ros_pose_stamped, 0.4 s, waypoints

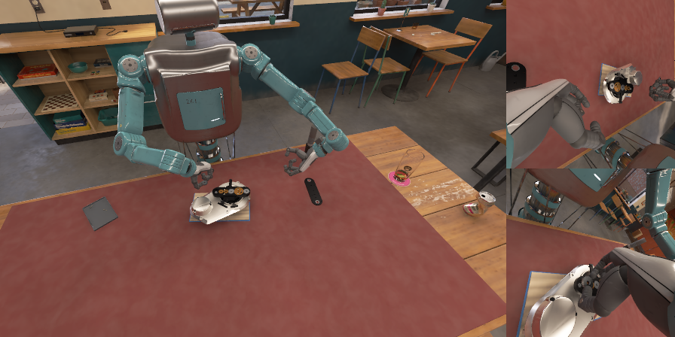R 455 -57 135, 9 6 -99, -59 81 -1, 11, tips 17 29 107, 18 65 108, 7 45 63. L 462 272 184, -64 -74 -18, -47 20 86, 21, tips 17 -22 106, 17 -72 108, 6 -44 74. Base. Camera 1103 -60 850, -67 21 -71, 29 96 1
right_pose: {position: {x: 0.4545, y: -0.0574, z: 0.1354}, orientation: {x: -0.311, y: 0.949, z: 0.014, w: 0.054}}
right_gripper: {position: 0.0106}
right_thumb: {thumb_x: 0.0172, thumb_y: 0.0291, thumb_z: 0.1067}
right_index: {index_x: 0.0177, index_y: 0.0646, index_z: 0.1078}
right_middle: {middle_x: 0.0066, middle_y: 0.0449, middle_z: 0.0629}
left_pose: {position: {x: 0.4622, y: 0.2723, z: 0.1843}, orientation: {x: 0.630, y: -0.438, z: -0.068, w: 0.637}}
left_gripper: {position: 0.0209}
left_thumb: {thumb_x: 0.0167, thumb_y: -0.0221, thumb_z: 0.1063}
left_index: {index_x: 0.0168, index_y: -0.0720, index_z: 0.1077}
left_middle: {middle_x: 0.0060, middle_y: -0.0439, middle_z: 0.0740}
base: {forward: 0.0000, left: 0.0000, turn_left: 0.000}

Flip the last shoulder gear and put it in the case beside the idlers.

right_pose: {position: {x: 0.4543, y: -0.0585, z: 0.1356}, orientation: {x: -0.311, y: 0.949, z: 0.014, w: 0.054}}
right_gripper: {position: 0.0000}
right_thumb: {thumb_x: 0.0184, thumb_y: 0.0350, thumb_z: 0.1045}
right_index: {index_x: 0.0186, index_y: 0.0597, index_z: 0.1053}
right_middle: {middle_x: 0.0066, middle_y: 0.0449, middle_z: 0.0633}
left_pose: {position: {x: 0.4623, y: 0.2713, z: 0.1844}, orientation: {x: 0.630, y: -0.439, z: -0.068, w: 0.637}}
left_gripper: {position: 0.0199}
left_thumb: {thumb_x: 0.0166, thumb_y: -0.0219, thumb_z: 0.1063}
left_index: {index_x: 0.0168, index_y: -0.0721, index_z: 0.1076}
left_middle: {middle_x: 0.0060, middle_y: -0.0439, middle_z: 0.0741}
base: {forward: -0.0004, left: 0.0469, turn_left: 0.001}
